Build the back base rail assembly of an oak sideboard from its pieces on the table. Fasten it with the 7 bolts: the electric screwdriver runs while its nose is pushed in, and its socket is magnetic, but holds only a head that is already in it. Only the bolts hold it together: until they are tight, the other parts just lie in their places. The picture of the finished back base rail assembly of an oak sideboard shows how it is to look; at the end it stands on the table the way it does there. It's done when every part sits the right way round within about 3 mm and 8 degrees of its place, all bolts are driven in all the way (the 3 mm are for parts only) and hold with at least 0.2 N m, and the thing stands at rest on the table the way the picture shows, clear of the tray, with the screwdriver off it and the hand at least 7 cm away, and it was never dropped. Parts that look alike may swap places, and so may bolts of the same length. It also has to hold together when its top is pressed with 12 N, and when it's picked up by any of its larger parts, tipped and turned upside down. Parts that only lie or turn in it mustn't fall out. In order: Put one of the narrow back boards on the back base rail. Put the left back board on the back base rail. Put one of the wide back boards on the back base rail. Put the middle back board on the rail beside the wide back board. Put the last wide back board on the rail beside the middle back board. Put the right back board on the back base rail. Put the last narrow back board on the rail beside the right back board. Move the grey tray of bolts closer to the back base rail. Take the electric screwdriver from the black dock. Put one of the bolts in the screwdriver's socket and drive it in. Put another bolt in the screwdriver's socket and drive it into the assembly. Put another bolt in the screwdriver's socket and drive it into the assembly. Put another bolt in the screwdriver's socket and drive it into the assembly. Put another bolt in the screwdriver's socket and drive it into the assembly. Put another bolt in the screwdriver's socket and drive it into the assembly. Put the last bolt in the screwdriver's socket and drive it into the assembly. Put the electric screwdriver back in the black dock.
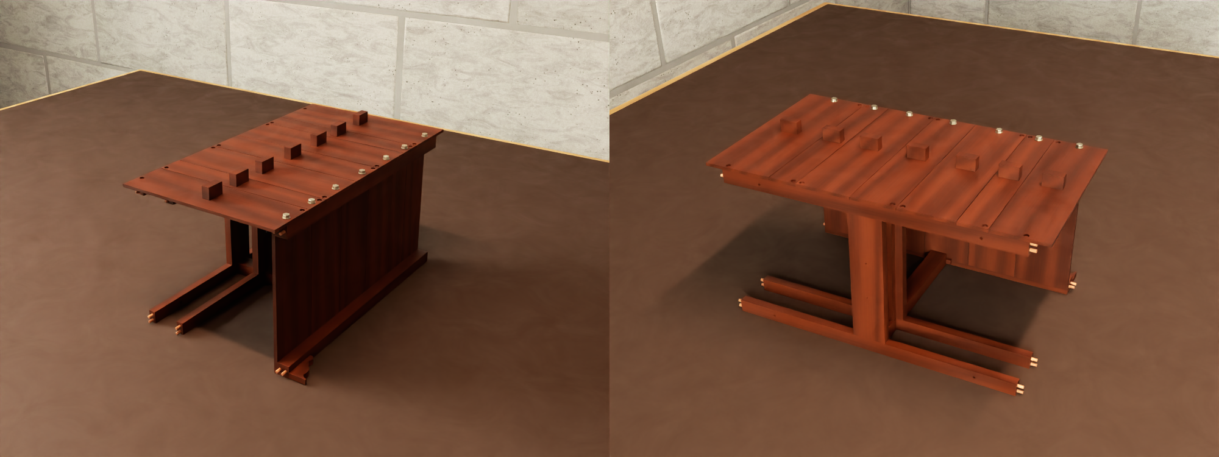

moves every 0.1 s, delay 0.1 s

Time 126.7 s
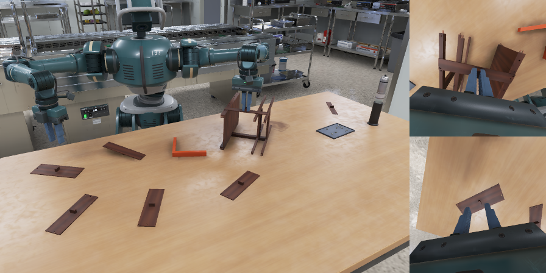C527 R366631495502600499594498465027e315580551 L536616538500600500405500530007e557574610

R496539487501488501500
R498528493500492500500
R499516497
hold
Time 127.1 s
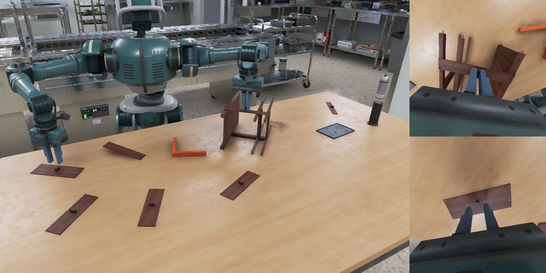C527 R365647489501600501599499483026e318585548 L536616538500600500405500530007e557574610

hold
hold
hold
hold
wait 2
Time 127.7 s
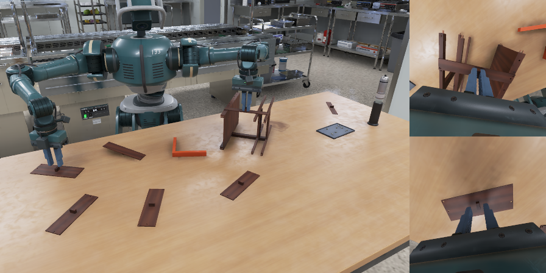C527 R365649489501600500599499483026e318586548 L536616538500600500405500530007e557574610

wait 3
R501504500
R501510499
R501513499
R501511500
R500507501
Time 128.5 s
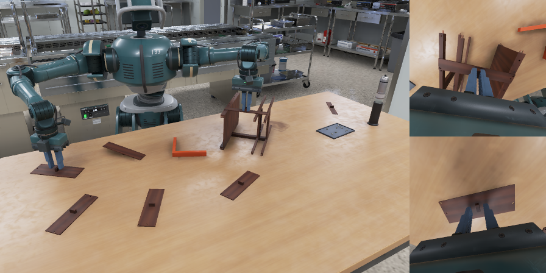C527 R365652489501600500599499483026e319587547 L536616538500600500405500530007e557574610

R500503500
hold
R501500500500500500474
hold
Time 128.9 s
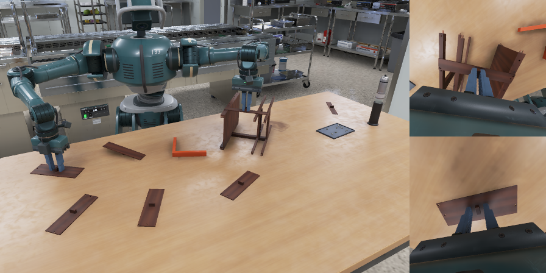C527 R365654489501600500599499483026e319588547 L536616538500600500405500530007e557574610

hold
hold
hold
hold
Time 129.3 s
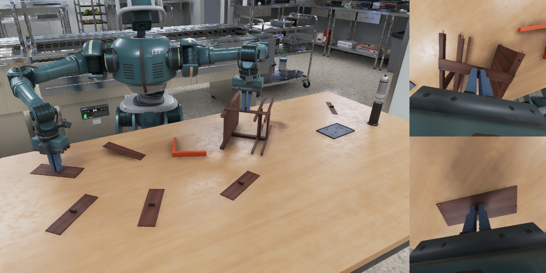C527 R365654489501600500599499483006e319588547 L536616538500600500405500530007e557574610

hold
R500495500
R500488500
R500483499
R500483499
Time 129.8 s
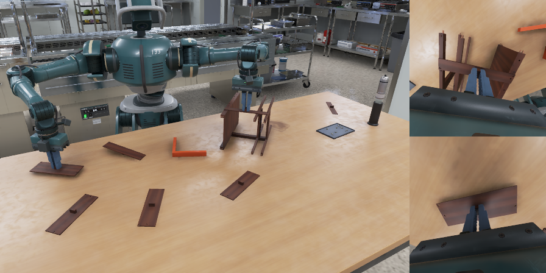C527 R365651489501600500599499483006e318587547 L536616538500600500405500530007e557574610

R500489500
hold
hold
hold
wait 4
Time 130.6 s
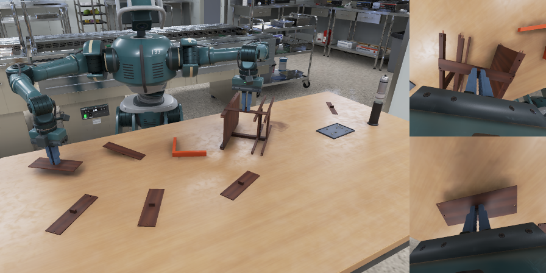C527 R365647489501600500599499483006e318585548 L536616538500600500405500530007e557574610

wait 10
R500496499 L499500501
R500487498500503500500 L495492501498500500500
R501476497500509500500 L488481502496500501500
R501463495500519500500 L474471502492500502500
R502454492500527500500 L463468502490500502500
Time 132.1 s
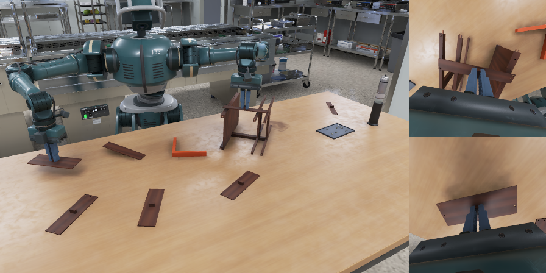C527 R365642488501600500597499478006e318584547 L534612539500600497404500530007e557573610

R502451490500532500500 L457467503488500502500
R502452489500534500500 L455469504487501503500
R503454489500534500500 L455471504486501503500
R503454489500535500500e515477493 L459474503488500503500
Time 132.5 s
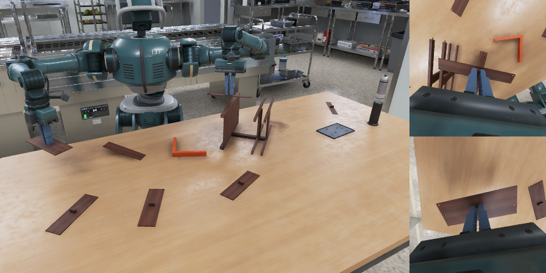C527 R366622484501600500579499438006e322577545 L517599540497598480405503530007e557571611

R502456490500535500500 L469481503491500503500e497489498
R502457490500534500500 L480487501494500502500
R503458490500532500500 L491494501
R503463491500529500500 L498499500
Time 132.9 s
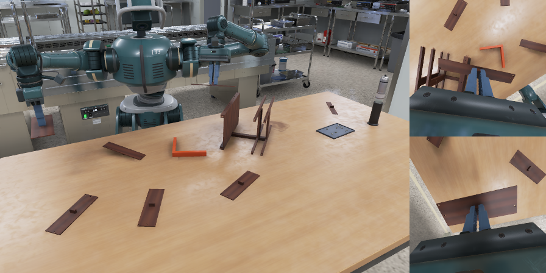C527 R367603480501600499538499408006e329567542 L503590541494594466404505529007e556566610

R502472494500522500500
R501482496500514500500e510487499
R500492498500506500500
hold
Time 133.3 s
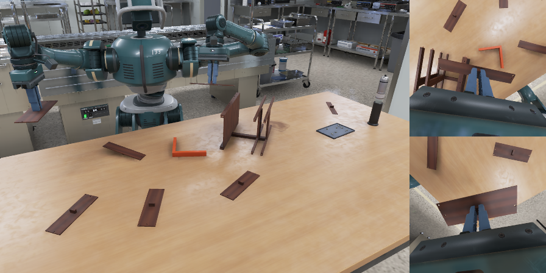C527 R367591477501600500506499400006e335561541 L503590541494594466404504529007e556566609

hold
hold
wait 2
B500500505
B499500513
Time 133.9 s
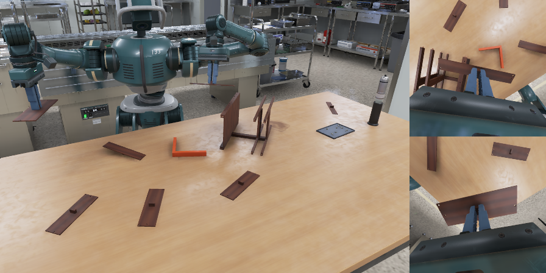C527 R367590477501600499505499400006e335560541 L503590541494594466404504529007e556566609

B498499522
B498499530
B498499538
B497499545
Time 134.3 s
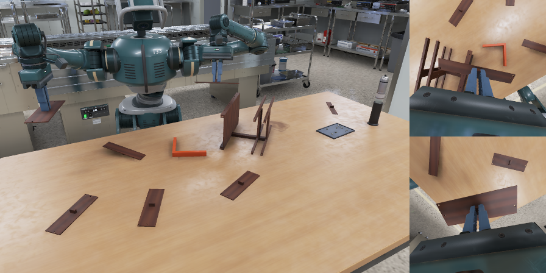C527 R378590474501600500512499401006e340560536 L508590547496594465403504522007e556566618

B496498552
B496498560
B496497566
B495497572
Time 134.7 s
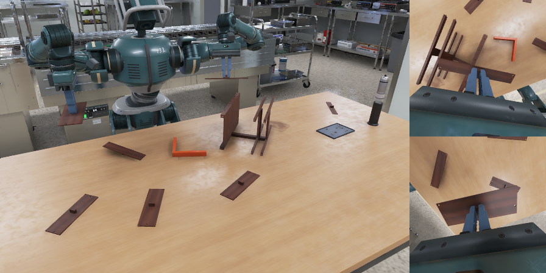C527 R402590470501600500528499404006e354560526 L519590564502594465400504506007e555566639

B495497575
B495498580
B495498582
B494497585
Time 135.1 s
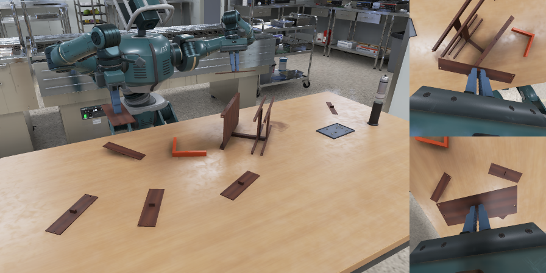C527 R436590471501600500549500413006e376560515 L530590588510594466401504484007e548566669

B494497584
B495497585
B495497584
B495497582
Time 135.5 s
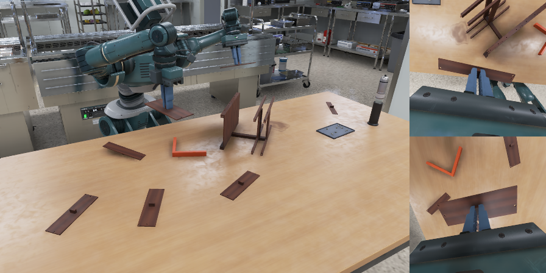C527 R473590481501600500569500427006e404560509 L534590618518594470409504460007e532566701

B494497580
B495497576
B495498572
B496498568
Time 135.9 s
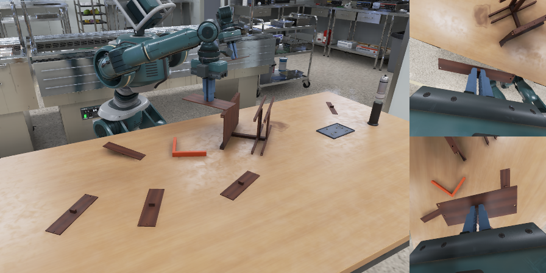C527 R504590499501600500584500445006e431560510 L532590646524594475420504440007e510566727

B496498562
B496498556
B497498549
B497499541
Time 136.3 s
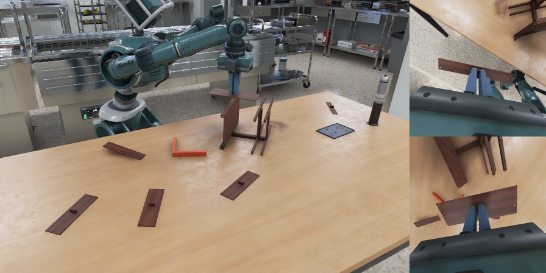C527 R524590517501600501592500461006e451560515 L526590667528594479432504427007e489566743

B498499533
B498499524
B499499516
B500500508
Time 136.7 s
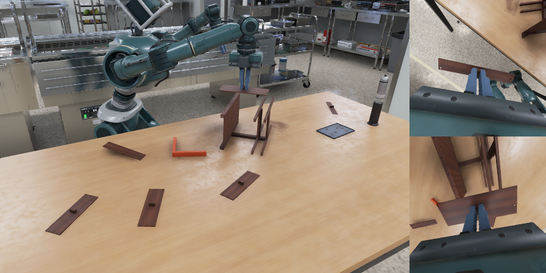C527 R533590527501600501595499469006e462560519 L521590676530594482439504421007e476566750

hold
hold
hold
hold
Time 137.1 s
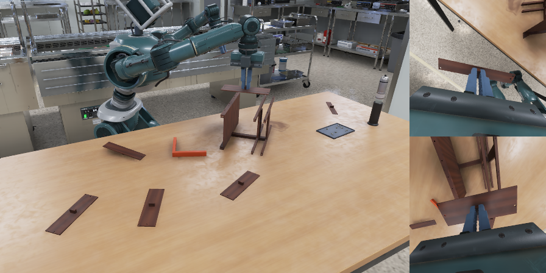C527 R534590528501600501595499470006e463560520 L521590677530594482440504420007e475566751

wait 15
R500498500
R500494500
R499493500e499492502
R499502500
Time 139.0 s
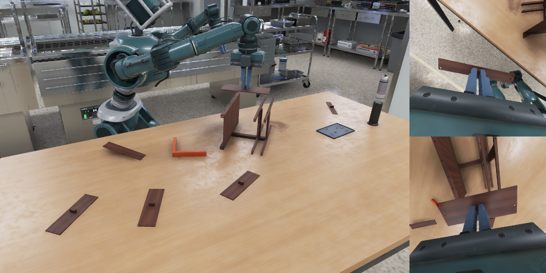C527 R534589528501600501595499470006e463560520 L521590677530594482440504420007e475566751

R499514499
R499530498500501500500
R499540498
R498544499e494516489
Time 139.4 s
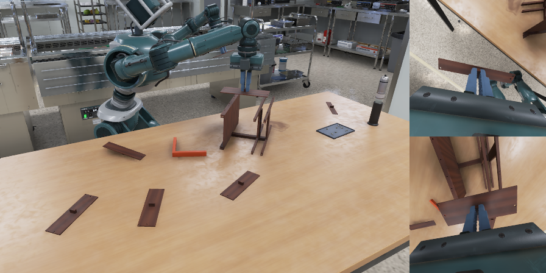C527 R534594528501600501595499470006e462561518 L521590677530594482440504420007e475566751

R499541499
R499531500
R500520500
R500509500
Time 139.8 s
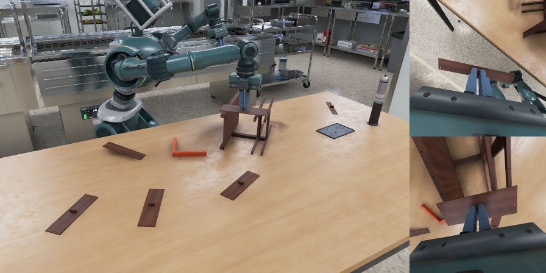C527 R533611527501600501595499469006e460568514 L521590677530594482440504420007e475566751

hold
hold
hold
hold
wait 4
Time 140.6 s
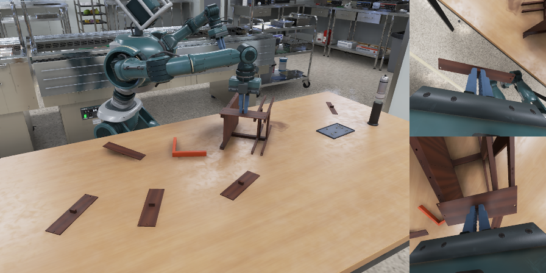C527 R533613527501600501595499469006e459569514 L521590677530594482440504420007e475566751

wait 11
R500501500
R501502500
R501504500499500500500
hold
R500502501
